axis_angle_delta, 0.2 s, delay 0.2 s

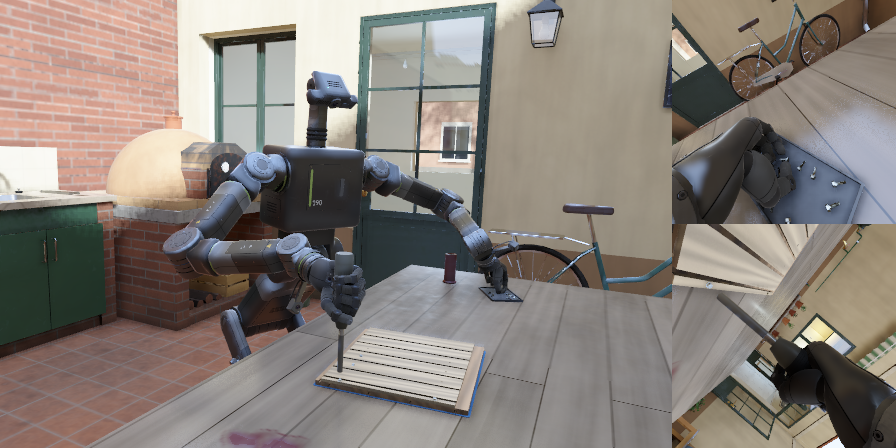R 647 -397 932, 75 -65 -10, 63 76 -19, 0, tips 35 64 103, 20 36 70, 6 35 70, -9 30 67, -21 29 65. L 381 503 760, 20 15 -97, 34 -94 -7, 4, tips 18 -34 106, 18 -61 108, 6 -44 74, -10 -40 66, -21 -39 59. Base. Camera 1284 -922 1198, -77 62 -14, 62 78 3

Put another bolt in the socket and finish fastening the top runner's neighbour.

right position: 0.0 0.0 0.1; rotation: 0.69 0.73 0.00 0.3; thumb: -0.2 0.5 -0.3; index: 0.2 1.0 -1.5; middle: -0.1 0.8 -1.2; ring: -0.1 1.2 -1.6; little: -0.1 1.2 -1.7
left position: -0.1 0.1 -0.2; rotation: 0.32 -0.59 0.74 0.7; gripper: 0.0; thumb: 0.0 -0.5 0.0; index: 0.1 0.8 0.0; middle: 0.0 0.0 0.0; ring: 0.0 0.0 0.0; little: 0.0 0.0 0.0
base: 0.0 0.0 0.0
